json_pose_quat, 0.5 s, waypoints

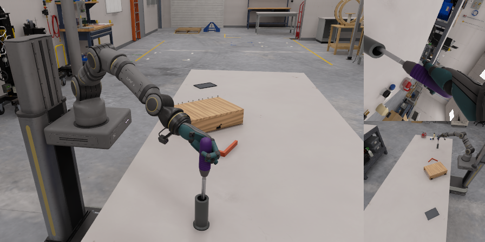R 595 -461 230, 21 -87 -44, 97 25 -4, 0, tips 56 80 66, 19 50 82, 4 41 74. Base. Camera 649 -1063 607, -16 90 -40, 99 17 -1
{"arm": {"position": [0.595, -0.461, 0.230], "rotation": [0.407, 0.510, 0.679, -0.337], "gripper": 0.000, "thumb": [0.056, 0.080, 0.066], "index": [0.019, 0.050, 0.082], "middle": [0.004, 0.041, 0.074]}, "base": [0.000, 0.000, 0.000]}

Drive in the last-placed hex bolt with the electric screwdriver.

{"arm": {"position": [0.595, -0.461, 0.262], "rotation": [0.406, 0.511, 0.679, -0.336], "thumb": [0.054, 0.080, 0.067], "index": [0.018, 0.044, 0.076], "middle": [0.004, 0.037, 0.067]}}
